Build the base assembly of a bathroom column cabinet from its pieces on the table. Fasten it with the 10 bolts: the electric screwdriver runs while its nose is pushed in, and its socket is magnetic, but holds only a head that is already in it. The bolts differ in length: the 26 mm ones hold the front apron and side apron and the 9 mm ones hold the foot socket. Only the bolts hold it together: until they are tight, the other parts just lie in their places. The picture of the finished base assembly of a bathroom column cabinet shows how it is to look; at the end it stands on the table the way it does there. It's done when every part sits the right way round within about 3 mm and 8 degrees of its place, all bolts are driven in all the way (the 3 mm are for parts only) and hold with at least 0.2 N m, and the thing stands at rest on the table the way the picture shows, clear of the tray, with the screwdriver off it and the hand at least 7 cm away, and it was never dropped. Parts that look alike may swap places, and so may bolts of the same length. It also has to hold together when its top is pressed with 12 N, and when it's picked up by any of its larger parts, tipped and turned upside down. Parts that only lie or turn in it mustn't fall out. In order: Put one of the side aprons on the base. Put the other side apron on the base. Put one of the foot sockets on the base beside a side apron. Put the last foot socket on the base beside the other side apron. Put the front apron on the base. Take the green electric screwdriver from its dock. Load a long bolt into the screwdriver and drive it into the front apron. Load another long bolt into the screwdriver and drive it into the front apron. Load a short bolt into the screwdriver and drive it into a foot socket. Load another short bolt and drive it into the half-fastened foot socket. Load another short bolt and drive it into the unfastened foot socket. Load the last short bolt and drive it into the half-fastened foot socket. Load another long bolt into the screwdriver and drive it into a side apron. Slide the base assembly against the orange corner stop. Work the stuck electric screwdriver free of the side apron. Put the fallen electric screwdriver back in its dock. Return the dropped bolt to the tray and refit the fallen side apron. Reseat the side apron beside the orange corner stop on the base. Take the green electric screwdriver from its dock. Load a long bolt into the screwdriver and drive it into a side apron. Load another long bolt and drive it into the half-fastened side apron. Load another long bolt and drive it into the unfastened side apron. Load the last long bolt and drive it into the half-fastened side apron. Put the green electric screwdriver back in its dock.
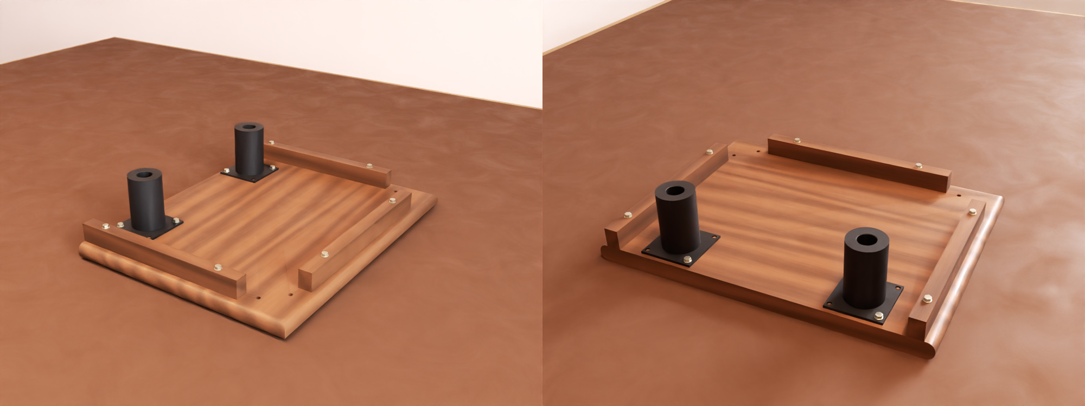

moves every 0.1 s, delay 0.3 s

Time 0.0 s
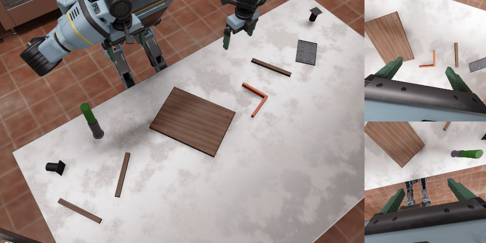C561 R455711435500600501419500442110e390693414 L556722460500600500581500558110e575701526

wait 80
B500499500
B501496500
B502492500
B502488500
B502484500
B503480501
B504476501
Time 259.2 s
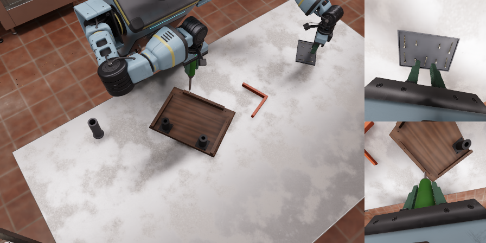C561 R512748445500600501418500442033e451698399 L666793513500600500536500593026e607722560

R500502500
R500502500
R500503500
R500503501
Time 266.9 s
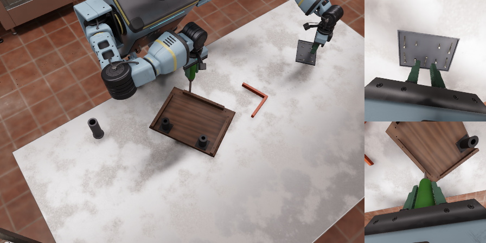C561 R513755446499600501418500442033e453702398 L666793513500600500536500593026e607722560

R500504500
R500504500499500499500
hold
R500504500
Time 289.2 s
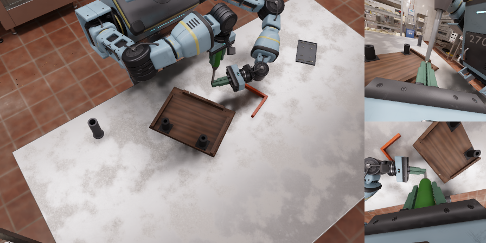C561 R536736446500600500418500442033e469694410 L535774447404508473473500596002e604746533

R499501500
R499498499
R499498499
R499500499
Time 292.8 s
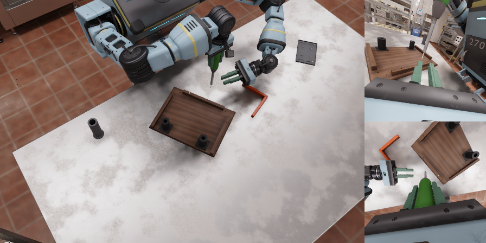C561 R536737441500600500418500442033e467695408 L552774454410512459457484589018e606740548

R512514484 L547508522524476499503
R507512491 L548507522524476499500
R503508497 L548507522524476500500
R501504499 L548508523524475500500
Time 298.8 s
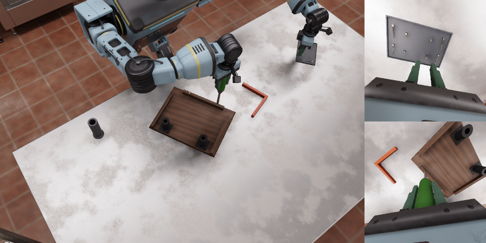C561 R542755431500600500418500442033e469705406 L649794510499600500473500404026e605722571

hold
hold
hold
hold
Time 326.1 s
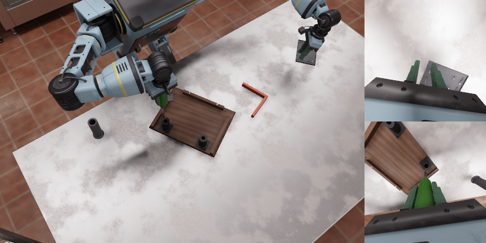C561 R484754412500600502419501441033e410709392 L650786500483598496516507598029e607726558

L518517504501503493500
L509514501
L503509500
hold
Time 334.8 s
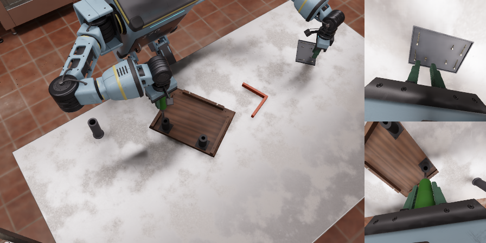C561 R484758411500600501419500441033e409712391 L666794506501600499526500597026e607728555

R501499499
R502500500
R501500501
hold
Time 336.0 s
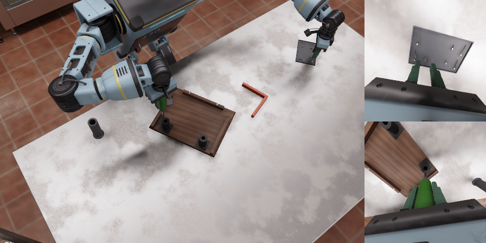C561 R484758411500600502419501441033e409712391 L666794506501600499526500597026e607728555

R500501500
R500502500
R500504500
hold
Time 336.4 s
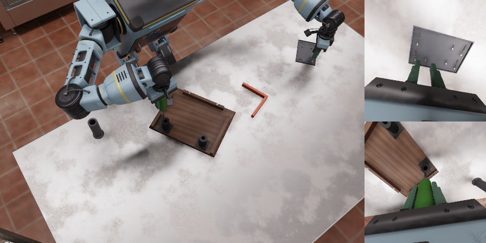C561 R484758411499600502419501441033e412723391 L666794506501600499526500597026e607728555

hold
hold
hold
hold
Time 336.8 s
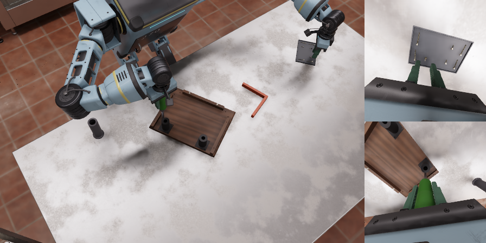C561 R484759411500600502419501441033e411723391 L666794507501600499526500597026e607728555

hold
hold
hold
hold
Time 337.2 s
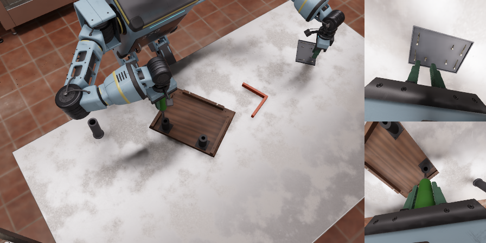C561 R484760411500600501419501441033e411723391 L666794506501600499526500597026e607728555

hold
hold
hold
hold
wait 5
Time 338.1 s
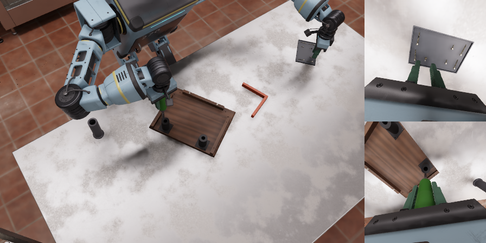C561 R484760411500600501419501441033e411723391 L666794506501600499526500597026e607728555

R499500501
hold
R499500502
R498500502
hold
R498500500
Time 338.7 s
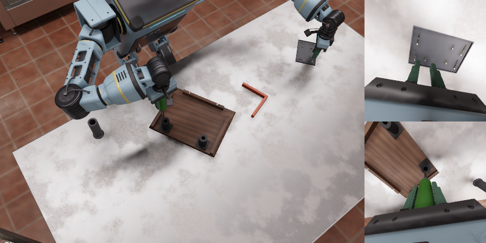C561 R484760411501600501419501441033e411723391 L666794506501600499526500597026e607728555

R499500500
R500500500
hold
R501499501
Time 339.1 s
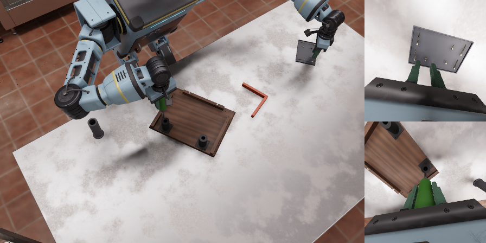C561 R484760411501600501419501441033e411723391 L666794506501600499526500597026e607728555

R500500502
hold
hold
R499499501
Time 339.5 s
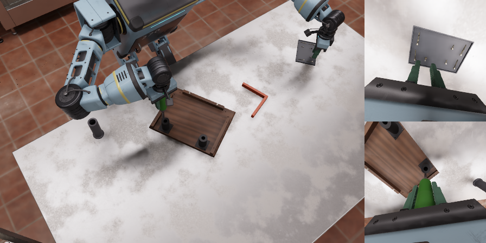C561 R484760411500600501419500441033e412723391 L666794506501600499526500597026e607728555

hold
R499499500
hold
hold
Re510529501
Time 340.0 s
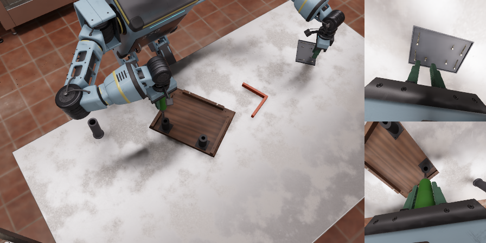C561 R484759411500600501419501441033e411723391 L666794506501600499526500597026e607728555

R499500501
hold
R499500501e498494500
hold
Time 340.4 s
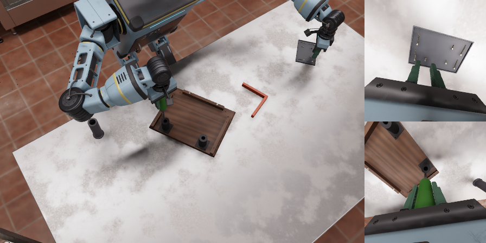C561 R484760411501600501419501441033e413731391 L666794506501600500526500597026e607729555

Re498492499
hold
hold
hold
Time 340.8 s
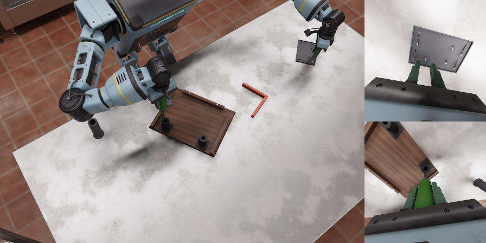C561 R484760411501600501419501441033e412728391 L666794506501600499526500597026e607728555

hold
hold
hold
hold
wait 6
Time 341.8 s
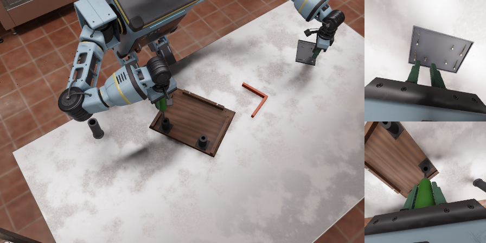C561 R484760411501600501419501441033e412727391 L666794506501600499526500597026e607728555

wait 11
R499501501
R499503501
hold
R499503501
R499504501
hold
hold
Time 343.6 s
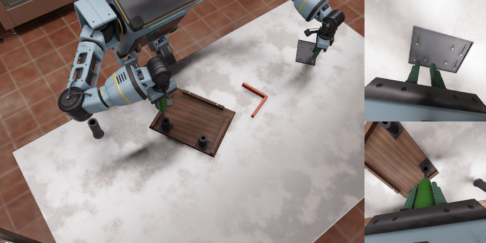C561 R484760411501600501419501441033e412728391 L666794506501600499526500597026e607728555

R498504501
hold
hold
hold
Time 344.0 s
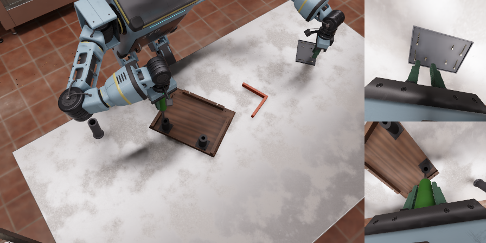C561 R484760411501600500419501441033e412728391 L666794507501600499526500597026e607728555

hold
hold
Re505514501
hold
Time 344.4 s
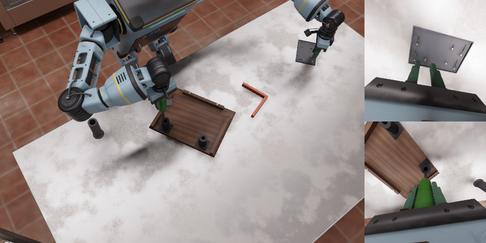C561 R484760411501600500419501441033e412728391 L666794507501600499526500597026e607728555

hold
hold
hold
hold
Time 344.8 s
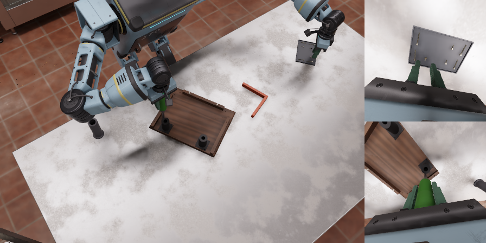C561 R484760411501600500419501441033e413731391 L666794506501600499526500597026e607728555

hold
hold
hold
R499501502
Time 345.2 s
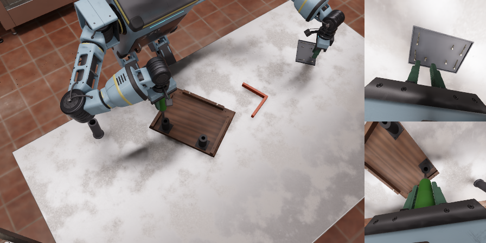C561 R484761411501600500419501441033e413731391 L666794506501600499526500597026e607728555

R499498502e501495499
R499496501e500491499
R499495501e499490499
R499494501
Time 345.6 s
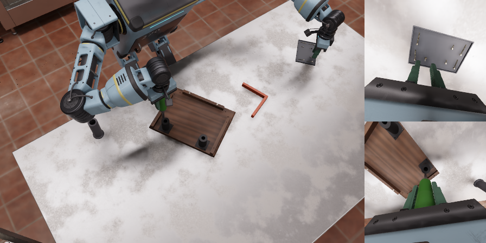C561 R484760411501600500419501441033e413730391 L666794506501600499526500597026e607729555

hold
hold
R500499499
hold
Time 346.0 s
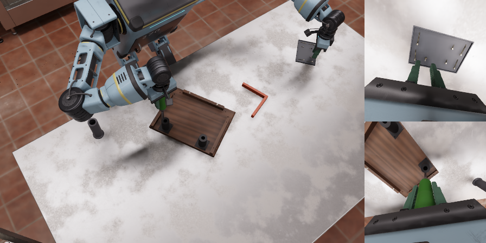C561 R483759411499600502419501441033e413728391 L666794507501600499526500597026e607728555

hold
hold
hold
hold
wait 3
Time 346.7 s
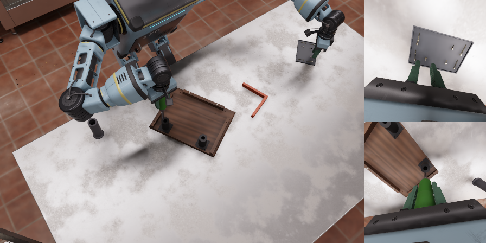C561 R483759411500600502419501441033e413728391 L666794506501600499526500597026e607728555

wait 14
R500501500
R501503500
R501505500
R500505501
hold
R500504500
hold
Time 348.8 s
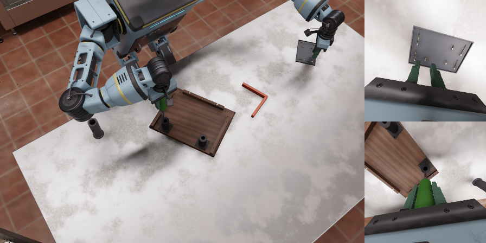C561 R484760411499600501419500441033e413728391 L666794507501600499526500597026e607728555

hold
R498504500
hold
hold
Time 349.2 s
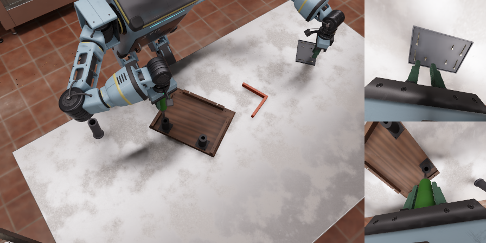C561 R484760411501600501419502441033e412729391 L666794507501600499526500597026e607728555

hold
Re503512501
hold
hold
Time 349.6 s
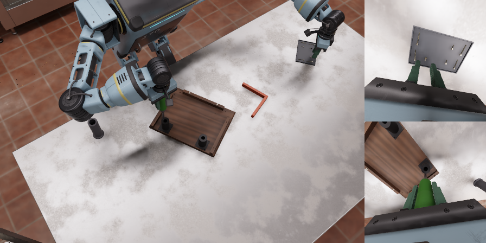C561 R484760411501600502419502441033e412729391 L666794507501600499526500597026e607728555

hold
hold
hold
hold
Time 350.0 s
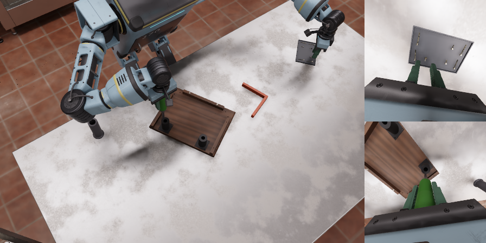C561 R484760411501600501419501441033e413731391 L666794506501600499526500597026e607728555

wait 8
R499501501
R499498501e499495499
R499496501
R499494501e499490499
hold
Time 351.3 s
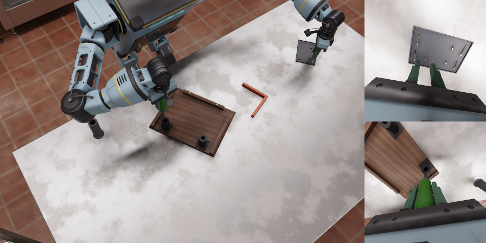C561 R484760411500600501419501441033e413730391 L666794506501600499526500597026e607728555

R499496500
hold
hold
hold
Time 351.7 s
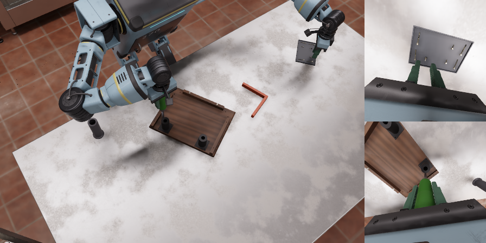C561 R483759411500600502419501441033e413728391 L666794507501600499526500597026e607728555

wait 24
R500500500
R501502501
R501504501
R500504500
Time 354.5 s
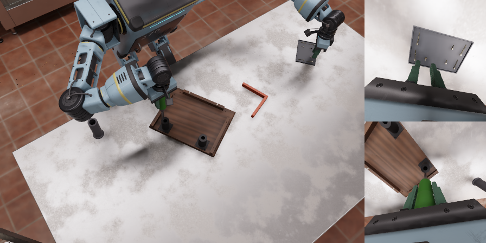C561 R483759411500600502419501441033e413728391 L666794506501600499526500597026e607728555

R500505500
R500505500
hold
hold
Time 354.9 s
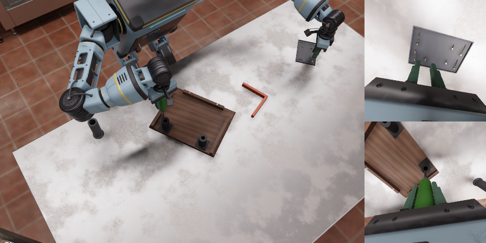C561 R484760411500600502419501441033e413729391 L666794507501600499526500597026e607728555

R498504499
R498504500
hold
hold
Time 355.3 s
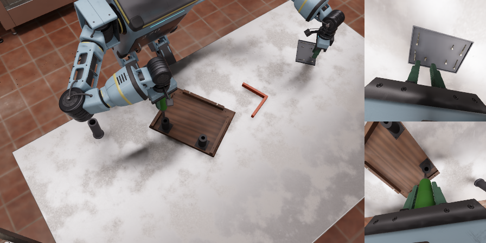C561 R484760411501600501419502441033e412729391 L666794507501600499526500597026e607728555

hold
Re503512501
hold
hold
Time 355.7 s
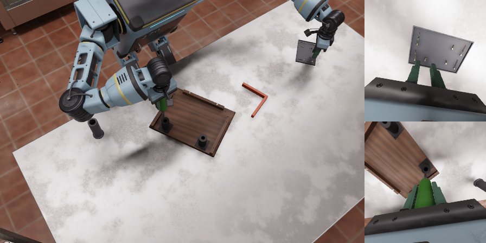C561 R484761411500600501419501441033e413729391 L666794506501600499526500597026e607728555

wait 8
R500501501
R500499501e500495499
R500497501
R499496500e498491499
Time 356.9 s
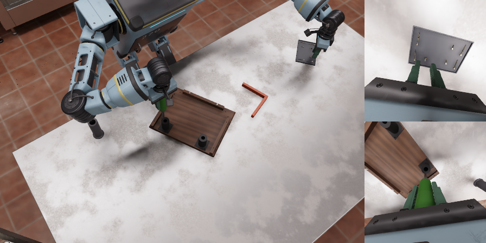C561 R484761411500600501419501441033e414731391 L666794507501600499526500597026e607728555

R499495500
hold
hold
hold
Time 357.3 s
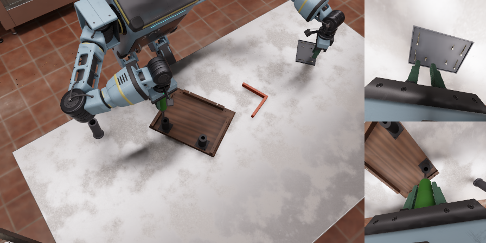C561 R484760411500600501419501441033e413728391 L666794506501600500526500597026e607729555

hold
hold
hold
hold
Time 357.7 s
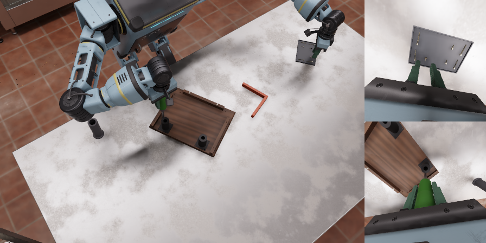C561 R484759411500600502419501441033e413728391 L666794506501600499526500597026e607729555

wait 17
R500501501
R500503501
R500504500
R500505500
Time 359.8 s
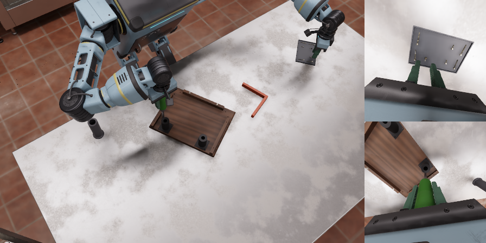C561 R484760411500600502419501441033e413728391 L666794506501600499526500597026e607729555

hold
R500504500
hold
hold
